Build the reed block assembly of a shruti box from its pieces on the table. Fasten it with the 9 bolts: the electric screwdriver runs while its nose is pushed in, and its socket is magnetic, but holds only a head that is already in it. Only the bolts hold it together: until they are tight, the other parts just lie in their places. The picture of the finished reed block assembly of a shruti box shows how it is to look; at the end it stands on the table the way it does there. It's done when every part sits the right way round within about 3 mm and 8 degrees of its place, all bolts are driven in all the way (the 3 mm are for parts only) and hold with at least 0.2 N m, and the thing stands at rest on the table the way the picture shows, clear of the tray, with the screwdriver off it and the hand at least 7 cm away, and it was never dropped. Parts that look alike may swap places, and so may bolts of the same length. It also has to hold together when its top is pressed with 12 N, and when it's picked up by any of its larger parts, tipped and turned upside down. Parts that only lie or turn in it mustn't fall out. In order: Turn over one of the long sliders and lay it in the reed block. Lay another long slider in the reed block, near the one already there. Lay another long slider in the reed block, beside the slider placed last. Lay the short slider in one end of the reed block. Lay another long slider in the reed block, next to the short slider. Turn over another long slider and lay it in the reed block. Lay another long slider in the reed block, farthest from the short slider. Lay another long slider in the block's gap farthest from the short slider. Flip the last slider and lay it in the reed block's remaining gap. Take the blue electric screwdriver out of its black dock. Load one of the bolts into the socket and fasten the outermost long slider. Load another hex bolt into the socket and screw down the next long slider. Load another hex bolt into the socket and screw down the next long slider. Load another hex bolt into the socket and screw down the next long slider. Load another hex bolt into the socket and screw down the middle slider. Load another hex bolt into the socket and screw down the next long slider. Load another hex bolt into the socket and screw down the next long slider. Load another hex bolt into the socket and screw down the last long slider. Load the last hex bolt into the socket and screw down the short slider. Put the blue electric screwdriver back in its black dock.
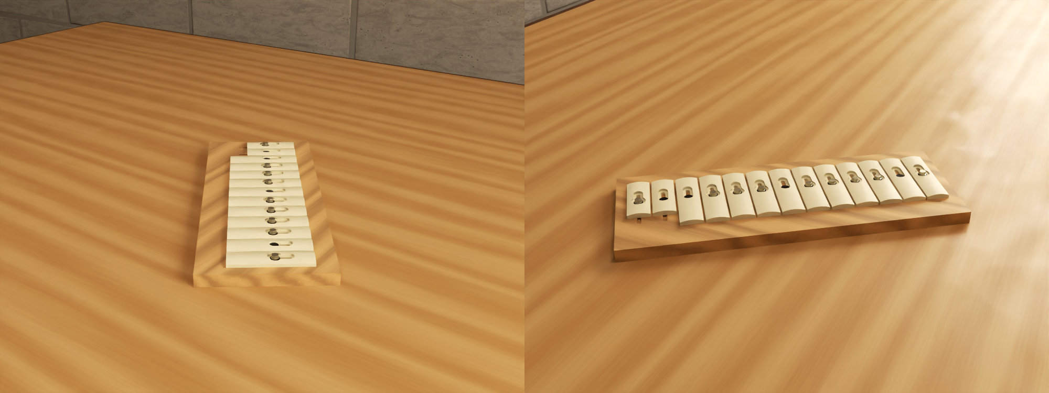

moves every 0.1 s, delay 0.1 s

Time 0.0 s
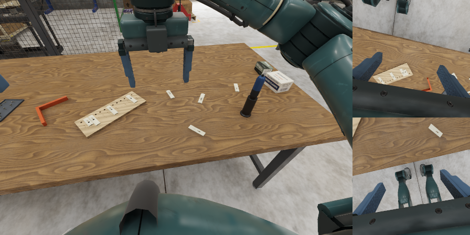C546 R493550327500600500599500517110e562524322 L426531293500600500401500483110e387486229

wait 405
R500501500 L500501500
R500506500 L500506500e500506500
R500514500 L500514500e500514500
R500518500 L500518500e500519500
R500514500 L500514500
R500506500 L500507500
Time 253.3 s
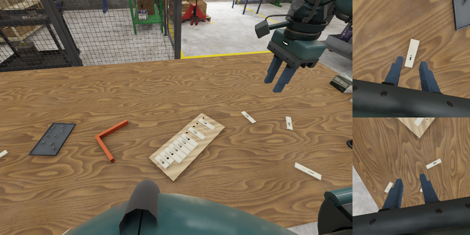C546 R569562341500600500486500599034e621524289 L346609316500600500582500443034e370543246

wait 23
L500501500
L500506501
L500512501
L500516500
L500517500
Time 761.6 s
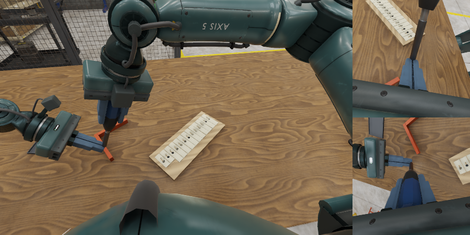C546 R465563310458591498583539541029e562520321 L452591310581559502501501400001e371550244

L500501500500500500508
hold
hold
L499499500
R501496500 L493498500
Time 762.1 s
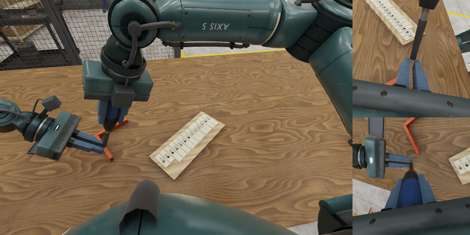C546 R465563310458591498583539541029e562520321 L452591310581559502501501400008e371550244

R506496502500500499500 L485496502
R523504511501500494500 L476491512
R540513520501500489500 L471487521498498501500
R549517525500500487500 L473491522489492504500
R551517525500500486500 L479497517481485506500
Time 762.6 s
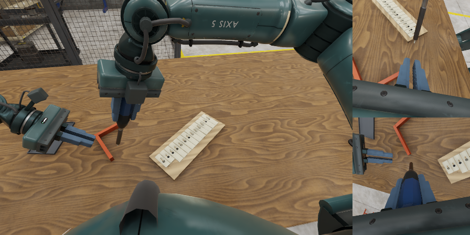C546 R476566316468595499586529541029e570521320 L441587315580560502504498400008e371549245

R551516524500500486500e524500495 L483501514477481507500
R550516524500500486500 L484501513476479508500
R550517525500501486500 L484502513476478508500
R546518524500501486500 L483502514477477508500
R532512517500500490500 L483502514478476508500
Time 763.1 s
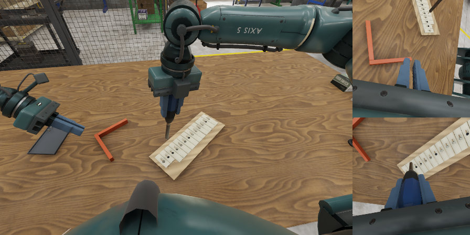C546 R505577330495600499591505541029e582523318 L431588324570572501545458421008e372546251

R517506510501500495500 L483501513478475508500e503490511
R507502504501500498500 L482502512479475508500
L482501512480475508500
R499499500 L482502512480474509500
L483502513481473509500
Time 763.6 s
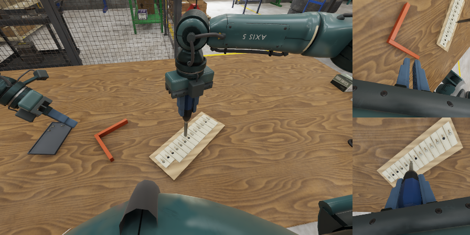C546 R510579333500600500591500541029e584523317 L421589330558582501578445470008e374542256

L483502512483472508500
L483502512484472508500
L483503512484472508500
L484503513485472508500
L484505513486471508500
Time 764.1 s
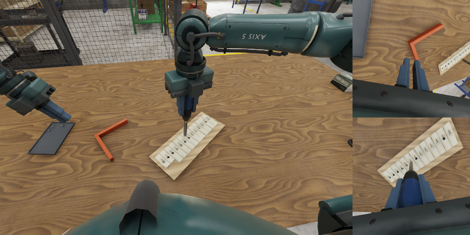C546 R510579333500600500591500541029e583523317 L412591337545590501585457529008e377539262

L484505512487470508500e506491512
L483507511487470509500
L484508511489470509500
L485510512490469508500
L485510512491468508500
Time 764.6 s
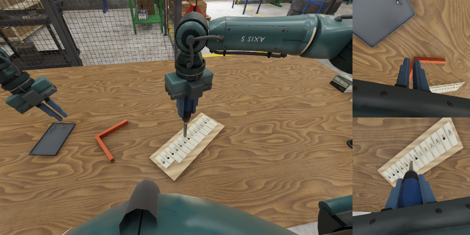C546 R510580333500600500591500541029e583524318 L404596343530595501559480578008e380537268

L485512511491468508500
L486513510492469508500
L487514509493469509500
L487515509495468509500
L487515509496467508500
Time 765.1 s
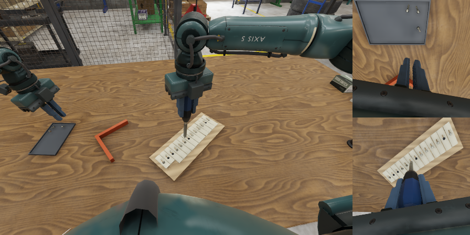C546 R510580333500600500591500541029e583524318 L397602348516599500512498599008e384538274

L487515509496468508500
L487515509497468508500
L488513508498470508500
L491509506500478506500
L496505503500488503500
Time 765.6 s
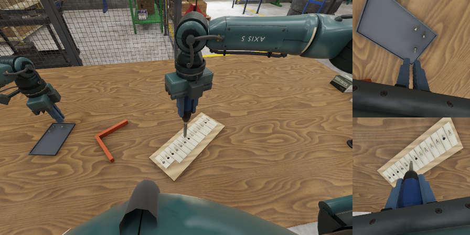C546 R510580333500600500591500541029e583524317 L390610353501600500454500589008e389540279

L498502501
L499500500500499501500
L500500500
hold
hold
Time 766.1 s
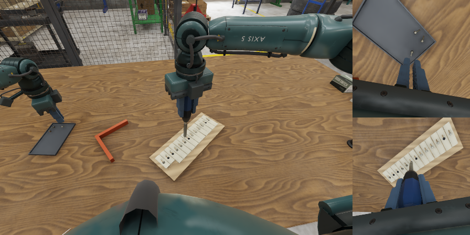C546 R510580333500600500591500541029e583524318 L389610353500600500451500587008e389540280

hold
hold
hold
hold
hold
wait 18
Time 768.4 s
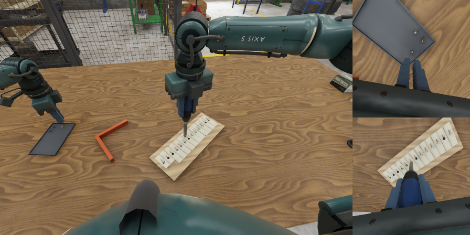C546 R510580333500600500591500541029e583524318 L389610353500600500451500587008e389540280

hold
hold
hold
hold
hold
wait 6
